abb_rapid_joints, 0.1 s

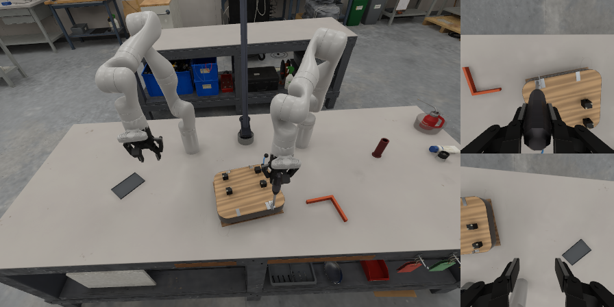R joints -32 12 -27 89 6 80 10, 441 -401 336, 0 0 -100, 9 -100 0, 56. L joints 21 32 -12 72 6 76 -33, 524 82 263, 1 0 -100, 0 -100 0, 30. Camera 1043 -77 929, -71 -2 -71, 2 100 -5
T_ROB_R: MoveAbsJ [-31.8,12.4,-26.7,88.7,5.7,80.1,9.7], vmax, fine, tool0;
T_ROB_R: g_MoveTo 55.6;
T_ROB_L: MoveAbsJ [21.3,31.9,-11.7,72.1,6.2,76.2,-32.5], vmax, fine, tool0;
T_ROB_L: g_MoveTo 30.5;

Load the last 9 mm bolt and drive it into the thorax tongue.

T_ROB_L: MoveAbsJ [21.4,31.3,-11.6,72.6,6.4,75.9,-32.8], vmax, fine, tool0;
T_ROB_L: g_MoveTo 19.6;
